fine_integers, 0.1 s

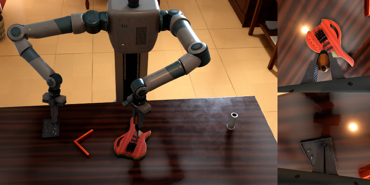R 423 -493 19, 32 -10 -94, 30 95 0, 2. L 615 -11 181, 0 -1 -100, -75 -66 1, 28. Base. Camera 1805 -134 1547, -72 7 -69, 8 100 3
42292,-49322,1916,4268,27656,-748,171,61466,-1080,18147,28533,-12985,4,2752,0,0,0

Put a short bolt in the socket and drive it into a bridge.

43013,-47644,4414,5075,27946,10,0,61544,-1084,17757,28533,-12987,24,0,-4,-8,-3
